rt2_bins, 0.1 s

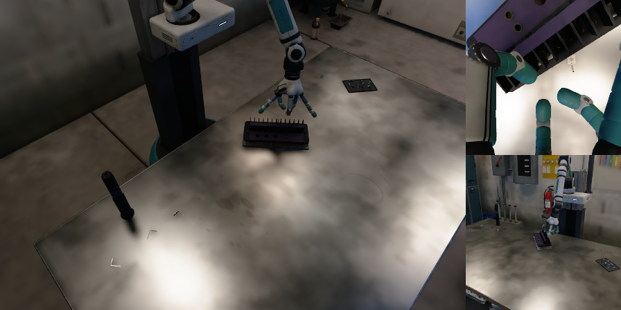R 603 77 104, 15 -19 -97, -62 75 -25, 32, tips 0 -24 133, 112 -36 130, 14 19 132, -14 19 132, -107 -35 134. Base. Camera 1128 -772 973, -46 46 -76, 71 70 -1

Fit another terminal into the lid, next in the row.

0 128 128 128 128 128 128 202 128 128 128 128 128 128 128 128 128 128 128 128 129 128 129 128 128 128
